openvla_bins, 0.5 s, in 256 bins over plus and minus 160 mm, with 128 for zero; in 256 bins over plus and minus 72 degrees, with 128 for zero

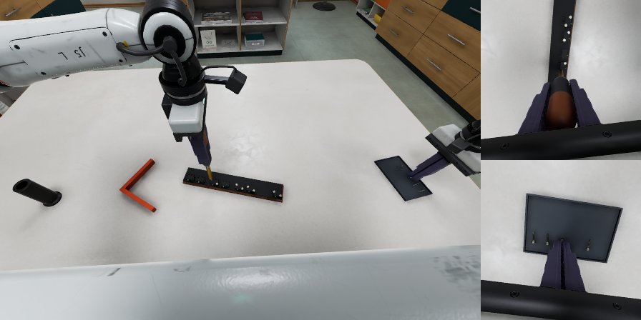R 558 51 581, 0 56 83, -24 -81 54, 2. L -88 -19 443, 0 56 83, 5 83 -56, 32. Base. Camera 526, 0 -56 -83

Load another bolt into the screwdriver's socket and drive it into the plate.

127 121 117 128 128 128 0 128 128 128 128 128 128 44 128 128 128
